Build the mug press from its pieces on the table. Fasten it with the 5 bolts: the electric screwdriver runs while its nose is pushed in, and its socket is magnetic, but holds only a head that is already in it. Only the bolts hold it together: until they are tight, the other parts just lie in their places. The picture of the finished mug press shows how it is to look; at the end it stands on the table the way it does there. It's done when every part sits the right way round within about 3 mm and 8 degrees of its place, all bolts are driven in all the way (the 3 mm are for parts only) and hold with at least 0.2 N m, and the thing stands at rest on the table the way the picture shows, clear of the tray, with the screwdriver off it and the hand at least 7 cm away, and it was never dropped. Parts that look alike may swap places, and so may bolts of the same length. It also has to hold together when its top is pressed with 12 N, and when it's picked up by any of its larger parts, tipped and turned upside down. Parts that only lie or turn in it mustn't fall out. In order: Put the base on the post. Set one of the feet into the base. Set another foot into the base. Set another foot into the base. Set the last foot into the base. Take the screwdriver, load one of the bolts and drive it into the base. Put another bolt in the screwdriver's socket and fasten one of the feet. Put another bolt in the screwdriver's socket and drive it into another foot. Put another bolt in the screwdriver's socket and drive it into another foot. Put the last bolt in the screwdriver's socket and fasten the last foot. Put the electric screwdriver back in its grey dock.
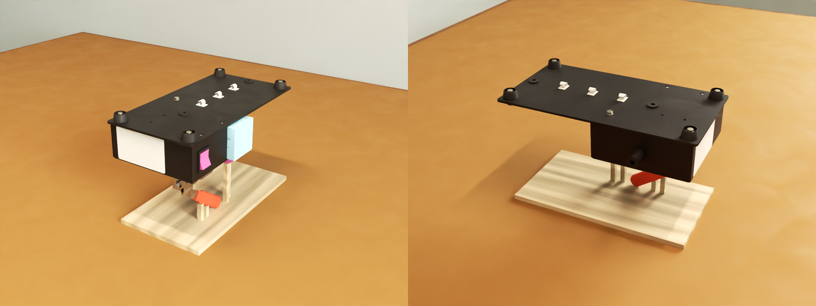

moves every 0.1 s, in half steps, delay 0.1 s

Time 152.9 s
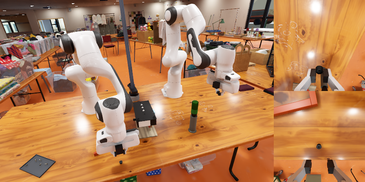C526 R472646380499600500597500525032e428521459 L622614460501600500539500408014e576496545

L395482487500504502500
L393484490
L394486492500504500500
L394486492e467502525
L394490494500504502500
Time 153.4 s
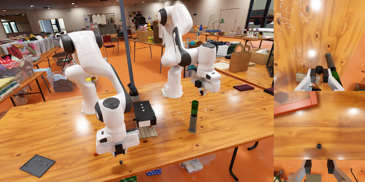C526 R472645380499600500597501525032e428521459 L594609457501600500537500407014e566496553

L392492496
L393494498500504502500
L393494498
L393498502500504502500
L391502504
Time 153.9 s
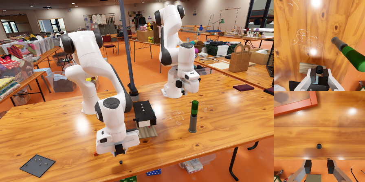C526 R472645380499600500597501525032e428521459 L565607456501600500534500406014e561497558

L392504506500504502500e488502500
L394506510500504502500
L397510515500506502500
L398516521
L401522527500504500500
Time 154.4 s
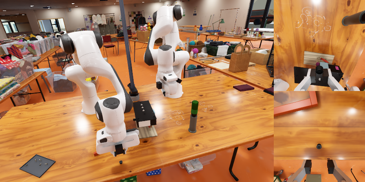C526 R472645380499600500597501525032e428521459 L536609458501600501531501405014e558497557

L411530538498506500500
L422534546498508502500
L443536551500506502500
L463536548500504502500
L479530537500504502500
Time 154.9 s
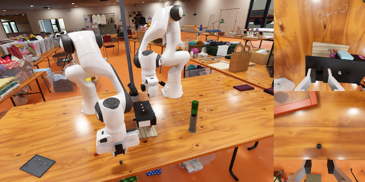C526 R472645380499600500597501525032e428521459 L514616469501600500526500404014e558497554

L492520526
L498508510
hold
L500500500
hold
hold
